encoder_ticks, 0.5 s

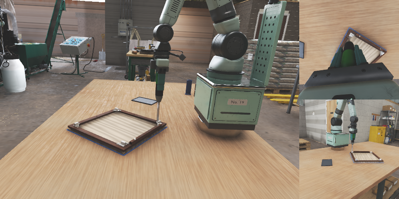R joints -4 20 2 142 -3 18 4, 290 2 192, -1 0 -100, -8 100 0, 35. Camera 373 879 396, -4 -96 -29, -100 3 5
2000,2273,2074,3667,2019,2258,2092,35

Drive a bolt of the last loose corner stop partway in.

2007,2270,2074,3674,2018,2249,2085,25
